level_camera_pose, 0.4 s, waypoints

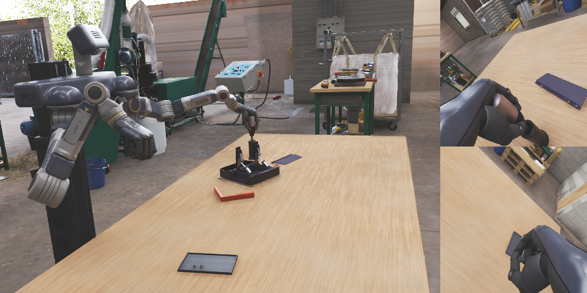R -252 324 1216, 0 100 1, 97 1 -24, 0, tips 16 44 106, 19 50 107, 6 43 71, -10 41 63, -21 39 58. L 138 418 2097, 17 98 -5, -87 13 -48, 20, tips 18 -28 125, 24 -61 125, 6 -66 127, -10 -43 56, -21 -42 51. Base. Camera 580, -1 23 97, 100 6 0
R437581554500600501597501476000t500500500i500500500m500500500r500500500l500500500 L534605774517598495413513452020t500500500i500500500m500500500r500500500l500500500 B500500500

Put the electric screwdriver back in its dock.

R437581554500600501597500476000t502502499i500498499r500500499 L534609774517598495413513452006t499478492i498508497m500513495
